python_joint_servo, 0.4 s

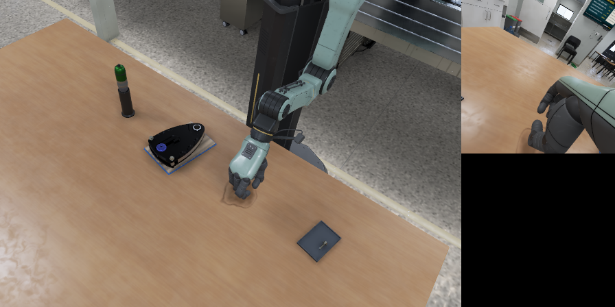R joints 66 2 112 4 -74 9, 331 -455 83, 16 2 -99, 31 -95 4, 7, tips 22 38 129, 24 75 131, 8 52 89, -14 48 80. Torso joints 648. Base. Camera 795 -870 998, -52 37 -77, 50 86 7
arm.servo_j([1.147, 0.039, 1.952, 0.062, -1.286, 0.159])
arm.gripper.move(0.007)
arm.move_thumb(0.022, 0.038, 0.129)
arm.move_index(0.024, 0.075, 0.131)
arm.move_middle(0.008, 0.052, 0.089)
arm.move_ring(-0.014, 0.048, 0.080)
torso.move(0.648)
base.move(0.000, 0.000, 0.000)

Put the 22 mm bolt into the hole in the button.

arm.servo_j([1.027, 0.081, 1.914, -0.047, -1.399, 0.537])
arm.gripper.move(0.006)
arm.move_middle(0.008, 0.052, 0.090)
arm.move_ring(-0.014, 0.048, 0.079)
